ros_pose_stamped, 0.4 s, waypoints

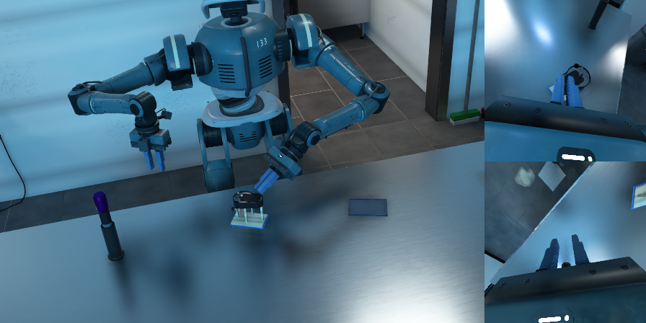R 372 -337 172, 0 0 -100, 52 85 0, 26. L 509 -49 117, 28 -78 -56, -94 -34 1, 6. Base. Camera 1921 -257 1130, -84 10 -54, 18 98 -10
right_pose: {position: {x: 0.3717, y: -0.3372, z: 0.1718}, orientation: {x: 0.271, y: 0.963, z: 0.001, w: 0.000}}
right_gripper: {position: 0.0260}
left_pose: {position: {x: 0.5087, y: -0.0493, z: 0.1175}, orientation: {x: 0.722, y: -0.508, z: 0.383, w: 0.273}}
left_gripper: {position: 0.0059}
base: {forward: 0.0000, left: 0.0000, turn_left: 0.000}

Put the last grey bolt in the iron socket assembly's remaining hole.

right_pose: {position: {x: 0.3717, y: -0.3371, z: 0.1718}, orientation: {x: 0.272, y: 0.962, z: 0.001, w: 0.000}}
left_pose: {position: {x: 0.5121, y: -0.0560, z: 0.1115}, orientation: {x: 0.723, y: -0.507, z: 0.383, w: 0.273}}
left_gripper: {position: 0.0000}
base: {forward: 0.0001, left: 0.0000, turn_left: 0.000}
